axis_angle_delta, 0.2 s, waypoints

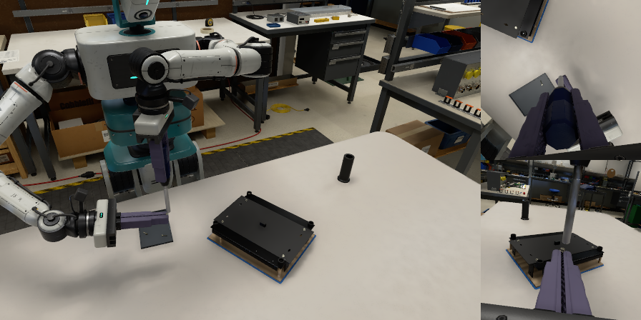R 438 -63 157, 17 98 -14, 99 -17 0, 2. L 443 -49 307, 0 0 -100, 87 -50 1, 29. Base. Camera 1091 -165 782, -74 37 -57, 43 90 2

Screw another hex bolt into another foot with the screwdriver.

right position: 0.0 0.0 0.0; gripper: 0.0
left position: -0.3 -0.3 -0.3; gripper: 0.0
base: 0.0 0.0 0.0
